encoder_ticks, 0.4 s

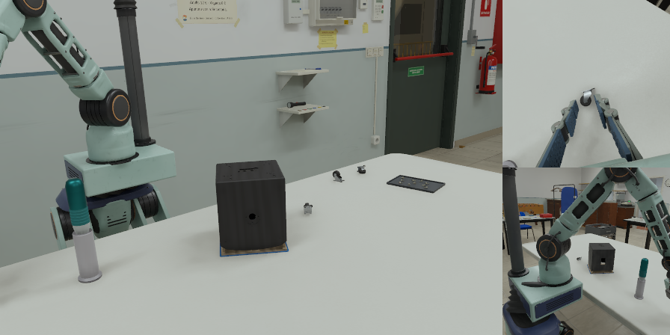R joints 57 35 4 114 41 12 -65, 393 -411 795, 36 -19 -91, -47 -88 0, 37. Torso joints 280. Base. Camera 1262 -368 1216, -79 55 -28, 58 81 -5
2700,2442,2097,3347,2515,2188,1309,37,280,0,0,2048

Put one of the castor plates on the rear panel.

2711,2452,2111,3349,2519,2175,1300,37,280,0,0,2048
